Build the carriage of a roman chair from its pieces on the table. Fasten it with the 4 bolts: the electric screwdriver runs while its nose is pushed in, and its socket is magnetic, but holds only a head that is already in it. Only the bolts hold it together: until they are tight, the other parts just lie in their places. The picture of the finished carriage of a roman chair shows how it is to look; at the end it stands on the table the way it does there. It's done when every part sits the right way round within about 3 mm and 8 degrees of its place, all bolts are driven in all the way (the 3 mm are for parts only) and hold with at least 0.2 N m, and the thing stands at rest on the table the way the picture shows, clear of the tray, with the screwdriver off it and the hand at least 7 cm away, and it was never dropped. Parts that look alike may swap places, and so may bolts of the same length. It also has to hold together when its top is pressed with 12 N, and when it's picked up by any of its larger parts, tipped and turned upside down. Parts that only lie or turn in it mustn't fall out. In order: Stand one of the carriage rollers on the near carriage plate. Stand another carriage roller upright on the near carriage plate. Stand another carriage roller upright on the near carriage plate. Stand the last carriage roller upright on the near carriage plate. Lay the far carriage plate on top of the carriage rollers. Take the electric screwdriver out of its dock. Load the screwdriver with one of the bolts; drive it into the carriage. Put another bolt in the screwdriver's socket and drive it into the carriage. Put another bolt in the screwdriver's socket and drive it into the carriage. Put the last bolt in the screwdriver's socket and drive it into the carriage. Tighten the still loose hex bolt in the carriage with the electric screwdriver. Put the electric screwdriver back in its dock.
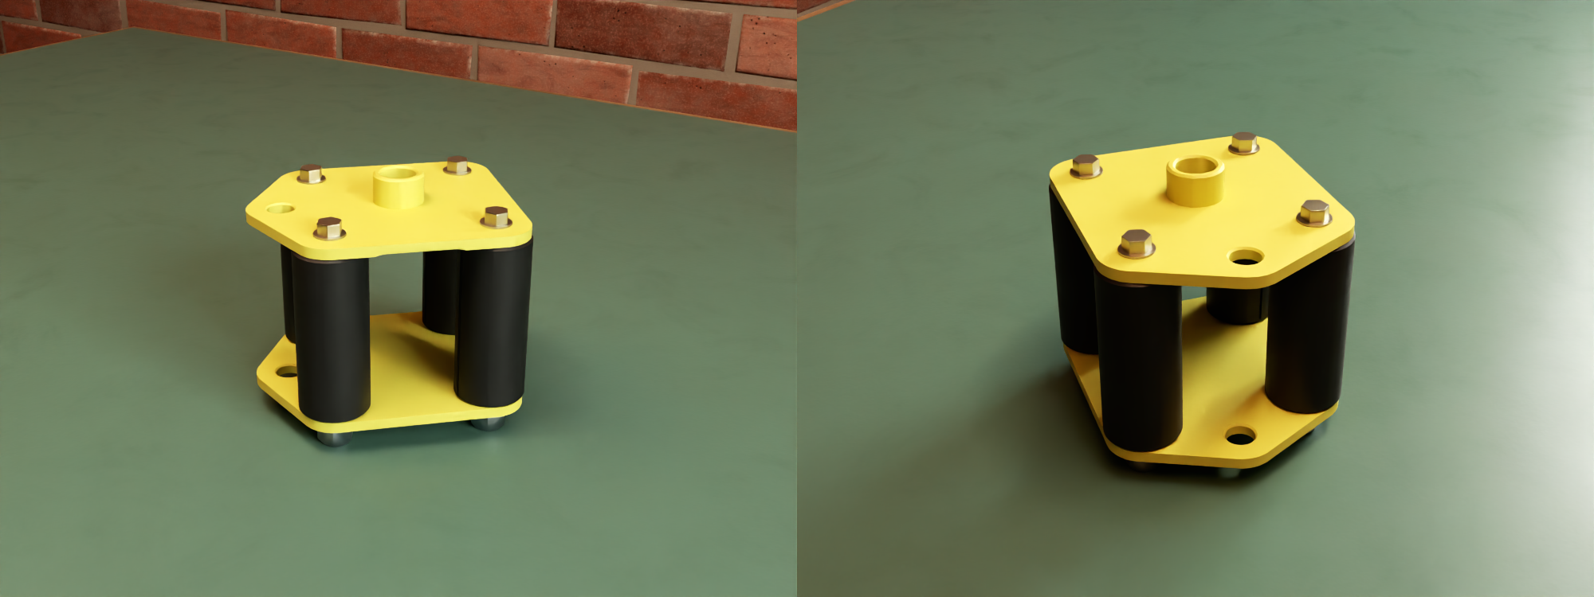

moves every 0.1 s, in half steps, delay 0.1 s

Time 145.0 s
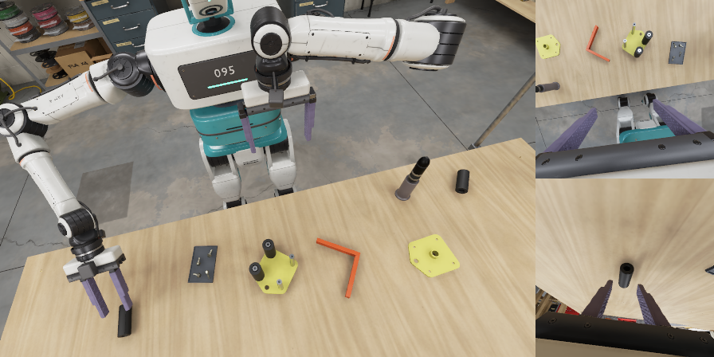C556 R378693271519571432597499526056e332605372 L498625357500600500402500481128e571575365

R502534493
R502534496
R500530494
R502520496
R501508499
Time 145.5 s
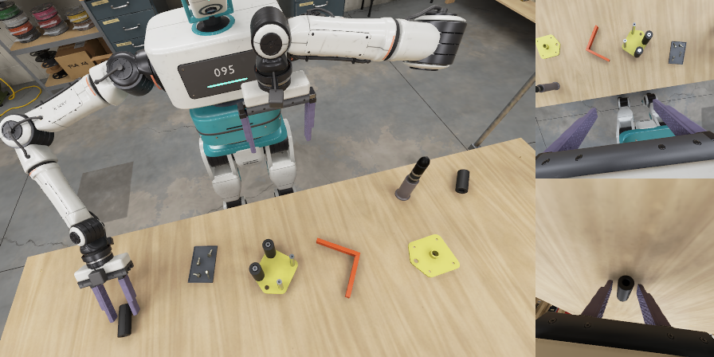C556 R378701270518571432597499525056e334609368 L498625357500600500402500481128e571575365

hold
R499500499499500501460
R499498499499500501460
R500500500500500500460
hold
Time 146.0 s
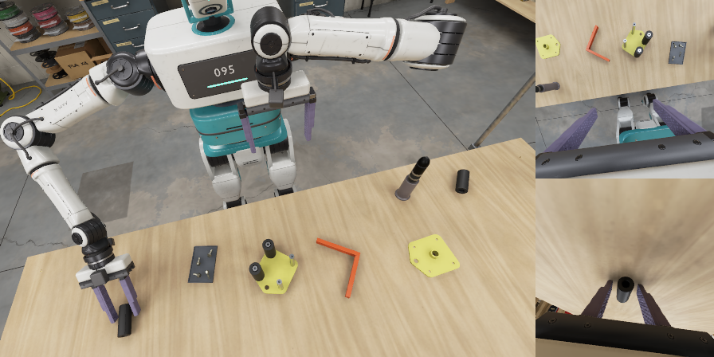C556 R379701269518571432597500525056e334610368 L498625357500600500402500481128e571575365

hold
R500500500500500500465
hold
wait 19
R500490500
R500470500
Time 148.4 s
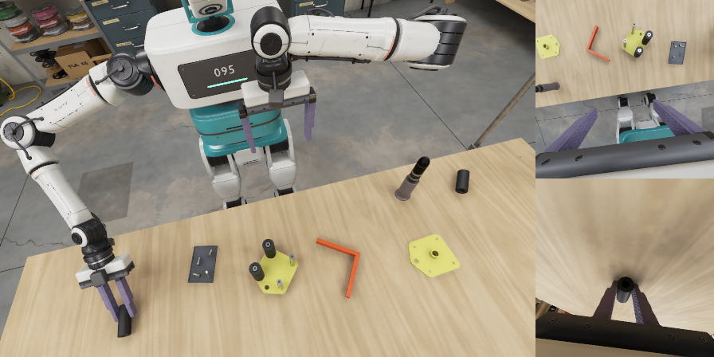C556 R379701269518571432597500525033e334610368 L498625357500600500402500481128e571575365

R504446502501502499500
R513428505503504494500
R521418505504506490500
R528412503506508489500
R534408504509510486500
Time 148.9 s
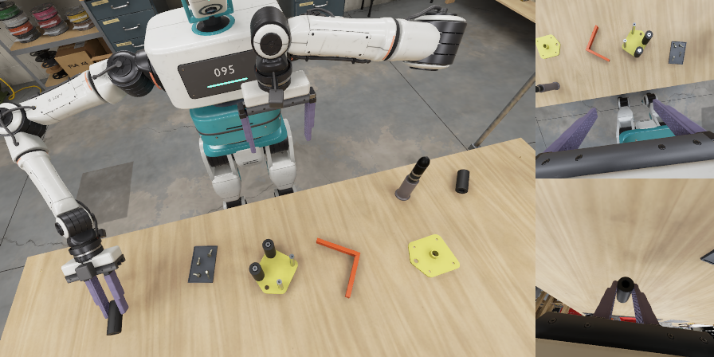C556 R383681270519572433598493520033e331602373 L498625357500600500402500481128e571575365

R538408505510512485500
R544412505510514482500
R555420505513518476500
R571432507518524472500
R583450509520528469500e521500452
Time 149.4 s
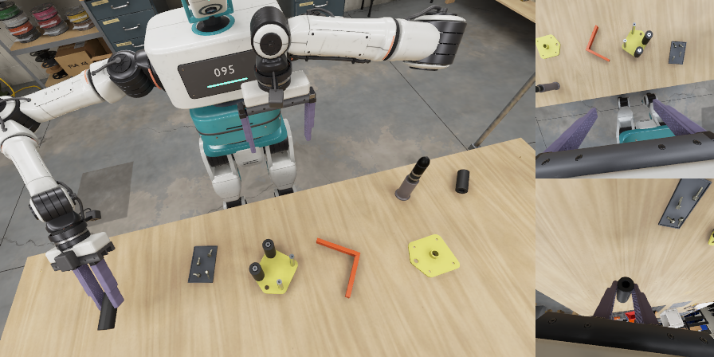C556 R397658272523576439596472502033e332600370 L498625357500600500402500481128e571575365

R593466508523532467500
R599482508526534464500
R602494511529536464500
R602498513529536464500e544508436
R603500515529536467500
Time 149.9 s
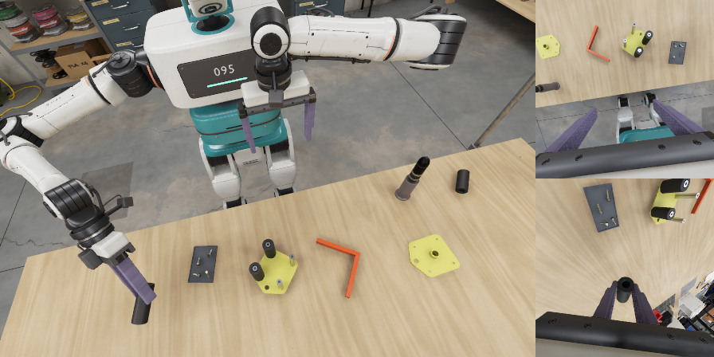C556 R423654274531581451577448463033e342602353 L498626357500600500402500481128e571575365

R603498512529538467500
R603498512532540467500
R602502513533540468500
R602500511533538471500
R603498512533538474500
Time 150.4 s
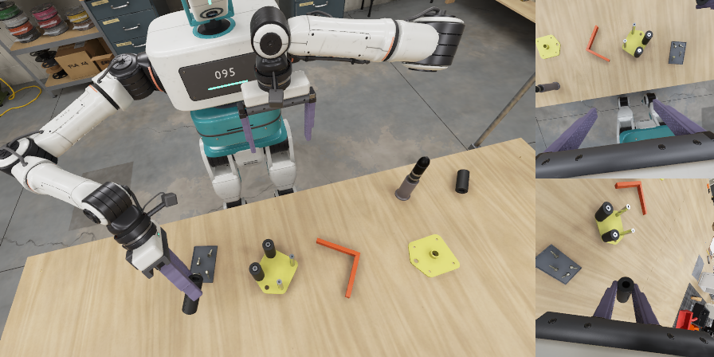C556 R451654277539584463539448424033e358606337 L498625357500600500402500481128e570575366

R603498512533540474500
R603502512534540475500
R602508513536540477500
R602514513536540477500
R599522513534538478500
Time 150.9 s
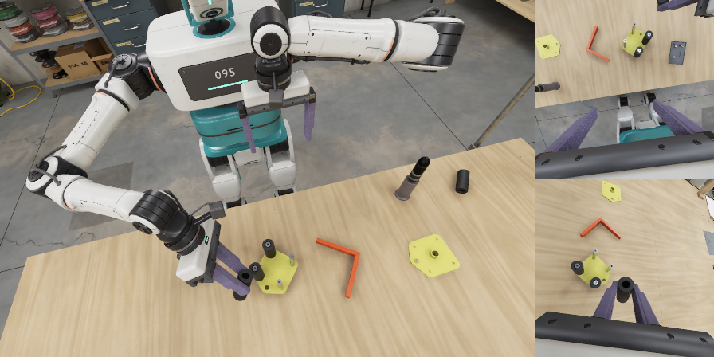C556 R477655280546585475501471404033e376609328 L498625357500600500402500481128e570575366

R593534510534536481500
R579538510529532484500
R558534508521524488500
R535524505513514493500
R516510502506506497500
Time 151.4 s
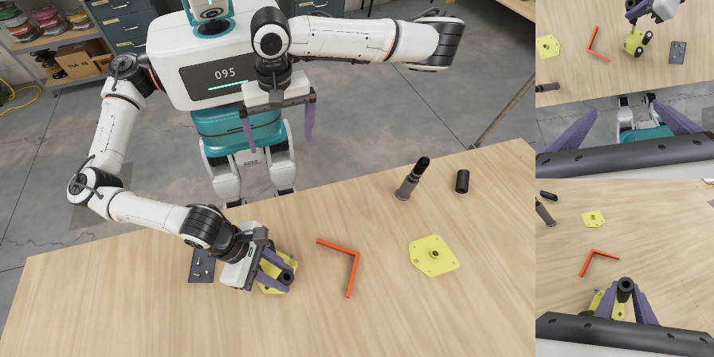C556 R498664283552584484470501405033e395617325 L498625357500600500402500481128e570575366

R503502500
hold
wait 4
R500500500500502500500
hold
hold
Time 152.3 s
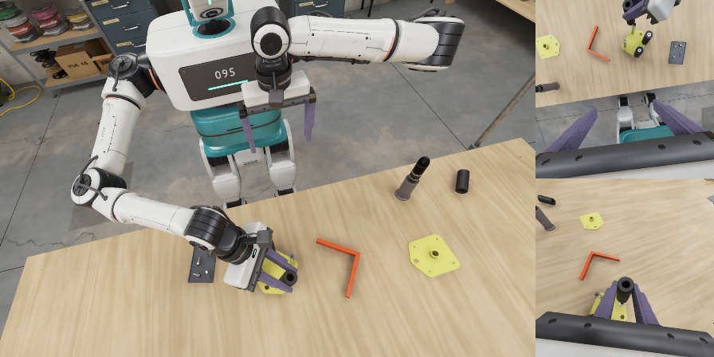C556 R499665283552584484469501405033e396617325 L498625357500600500402500481128e570575366

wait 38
R497500500
R494502500
R491506503
R491506503
R490506501
R490506501
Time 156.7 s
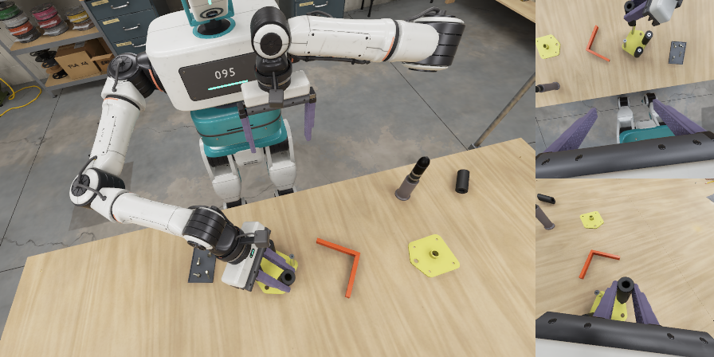C556 R497666283552584484469501405033e394618325 L498625357500600500402500481128e570575366

R493508501
R496510501
R496510501
R496508501
R496504501
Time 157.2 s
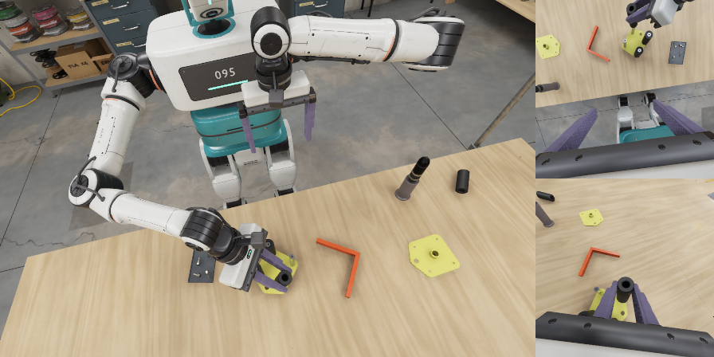C556 R495668284552584484469501405033e392619326 L498625357500600500402500481128e570575366

R494504500
R493506501
R493504498
hold
R494500497
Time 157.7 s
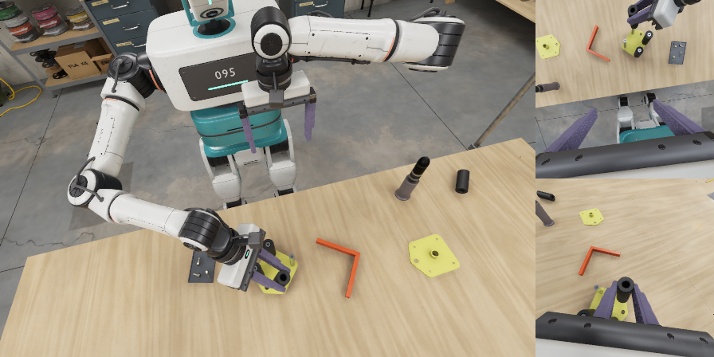C556 R494669284553583484469501405033e391619326 L498625357500600500402500481128e570576366

R496500498
R497500503
R497500506499500501500
R497500506500500500500
R496502504500500497500
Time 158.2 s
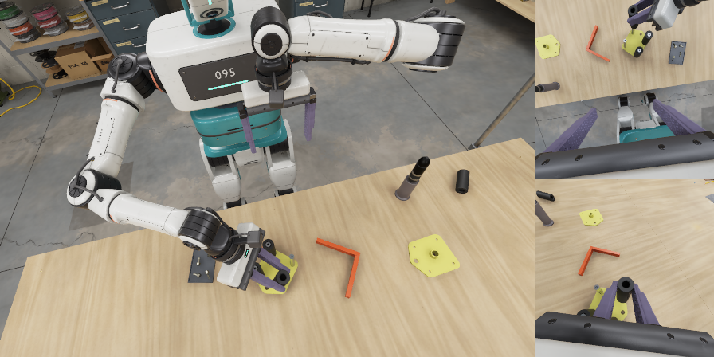C556 R494669284554583482469500405033e390620326 L498625357500600500402500481128e570575366

R493502504500500492500
R491504503499500487500
R491506503497498486500
R493506501497498489500
R493506501497500491500
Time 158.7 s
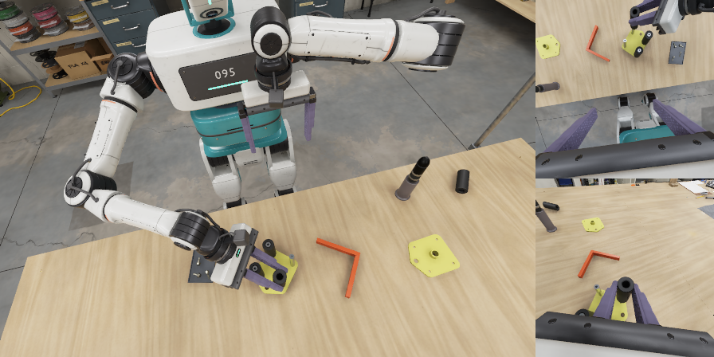C556 R493670285563575481469501405033e383624330 L498625357500600500402500481128e570575366

R494506503497500491500
R494508503497500491500
R496506501497500494500
hold
hold
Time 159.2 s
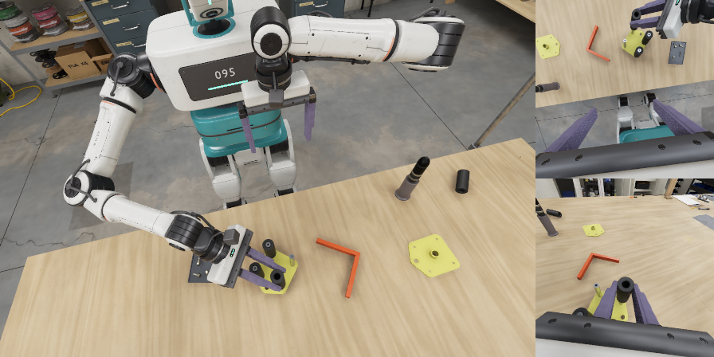C556 R492672285568570478469501405033e379627332 L498625357500600500402500481128e570575366

R500498500501500501500
hold
hold
R499506501
R499524499
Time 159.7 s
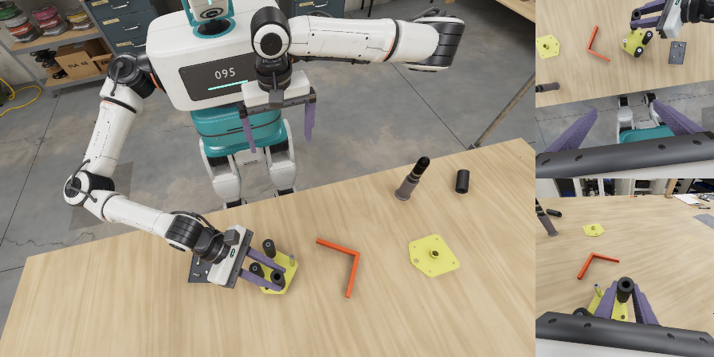C556 R492672285568570479469501405033e379627332 L498625357500600500402500481128e570575366

R499544499
R499554499
R497552500
R497538500
R497524500
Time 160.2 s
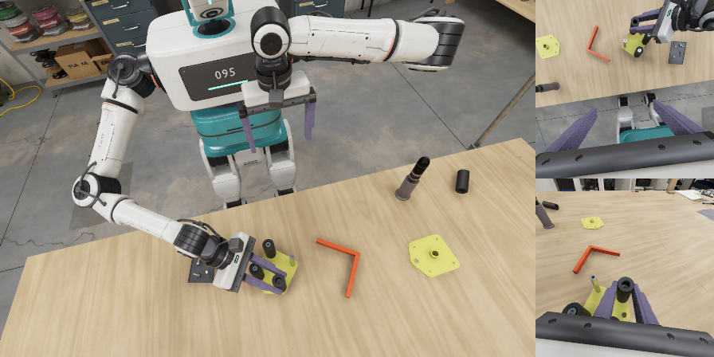C556 R492684285568570479469501405033e380632334 L498625357500600500402500481128e570575366

R497516500
R497512500500500500514
R497506500500500500511
hold
hold
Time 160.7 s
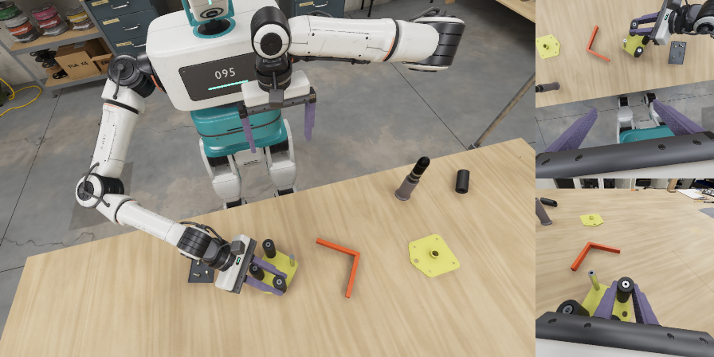C556 R492687285568570479469501405033e380634335 L498625357500600500402500481128e570575366

hold
R500498500
hold
hold
hold
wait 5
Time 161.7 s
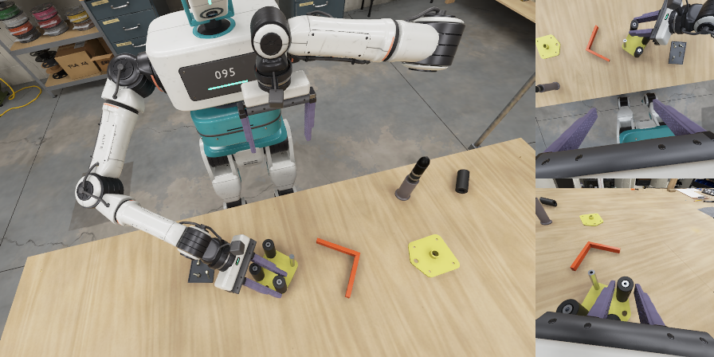C556 R492687285568570479469501405044e380634335 L498625357500600500402500481128e570575366

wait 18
R499500496
R497500491
R496498490
R497498491
R499500496
R503500503
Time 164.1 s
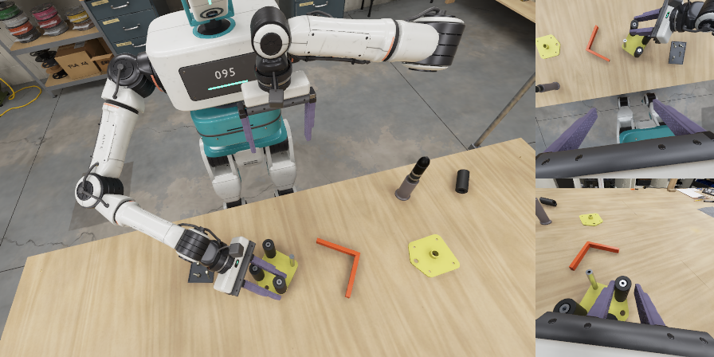C556 R492687284568570479470501405045e381633335 L498625357500600500402500481128e570575366

R504498510
R504500516
R503500514
R503500509
R501500501
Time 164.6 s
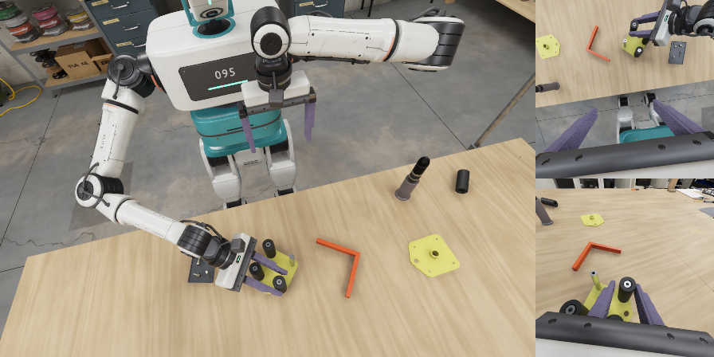C556 R492687286568570479469501405044e380634335 L498625357500600500402500481128e570575366

R499502493
R496500490
hold
R500500497
hold
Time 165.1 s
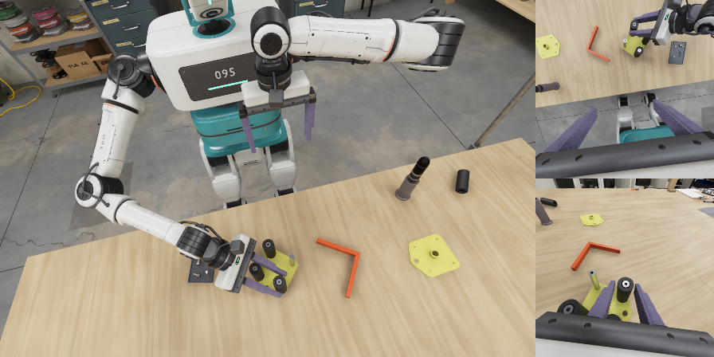C556 R492687285568570479469501405044e380634335 L498625357500600500402500481128e570575366

hold
hold
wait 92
R500498500 L503502500500498500460
R500480500 L518508502501492499460
R499456499 L540518501503482497460
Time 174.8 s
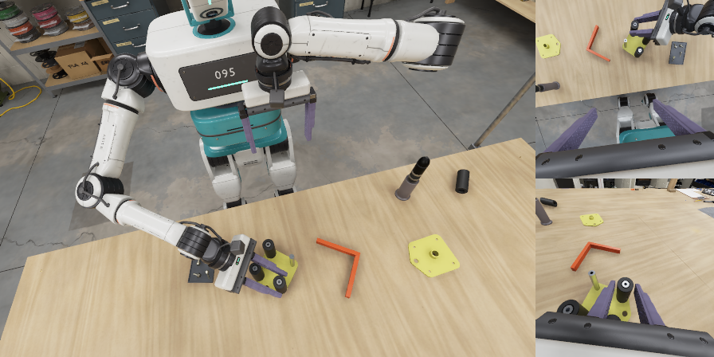C556 R492685285568570479469501405044e380633335 L499626357500600500402500478123e572576366

R496438501 L562528501504470499460
R487432507 L579534502506460497460
R459440512 L588538502504456496474
R432454518 L590542502504456493500
R413464522 L590540502504456493500e549526572
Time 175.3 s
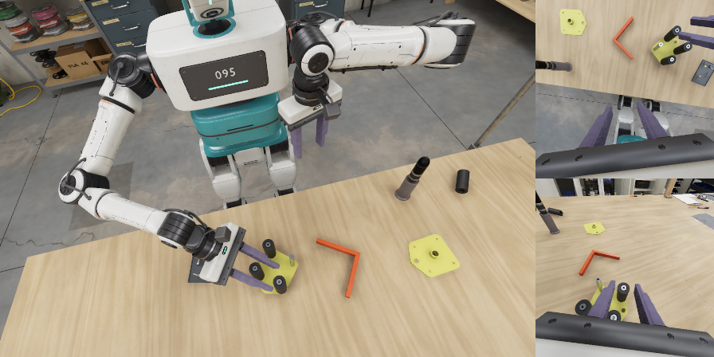C556 R483669287568570478469501405044e371626335 L520636357502600505417504445056e587585381

R409470524 L592538500504456493500
R409472524 L592538500504454493500
R410472522 L590540502504456490500
R412470524 L590540502504456490500
R413470525 L590540502503456492500
